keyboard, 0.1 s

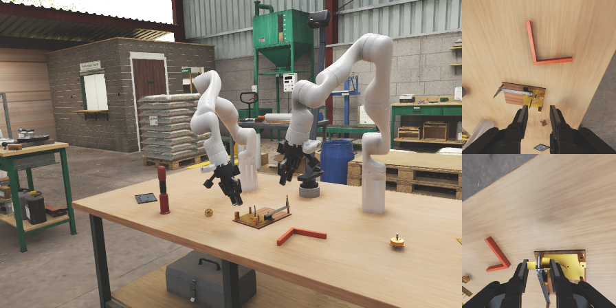R -3 413 1334, 33 94 -9, -49 25 84, 33. L 180 314 1248, -20 93 32, -65 12 -75, 35. Camera 1297, -1 18 98, 100 5 0

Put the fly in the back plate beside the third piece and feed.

R> d3 r6 w2 k3 q6 l1 x32 L> a15 r2 w9 i3 e3 j4 x4
